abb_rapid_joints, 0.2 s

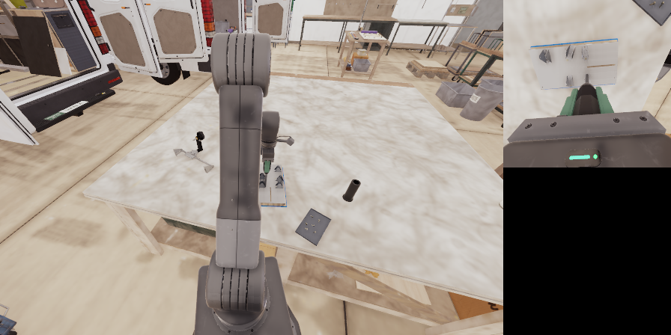R joints 11 39 88 0 54 -91, 527 -161 156, 0 -1 -100, -99 17 0, 32. Torso joints 449. Base. Camera -87 -11 736, 73 -10 -68, -13 -99 0
MoveAbsJ [11.4,38.8,87.9,-0.2,53.5,-91.2], vmax, fine, tool0;
g_MoveTo 32.3;
Set_torso [448.5];
Set_base [0.0,0.0,0.0];

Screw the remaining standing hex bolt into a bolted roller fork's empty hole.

MoveAbsJ [11.3,39.1,88.0,0.0,53.0,-91.1], vmax, fine, tool0;
g_MoveTo 22.8;
Set_base [0.1,0.2,0.0];
